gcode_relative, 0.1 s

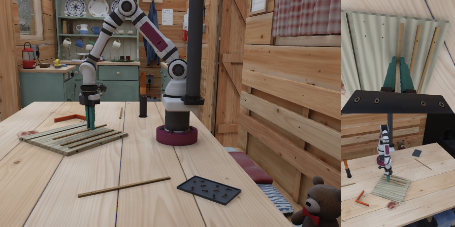R 353 -58 804, 0 0 -100, -74 67 0, 8. Camera 188 1221 1149, -13 -97 -22, -99 12 2

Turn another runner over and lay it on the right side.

G91 G1 X0.0 Y0.3 Z-0.6 A0.0 B0.0 C0.0 S0.0
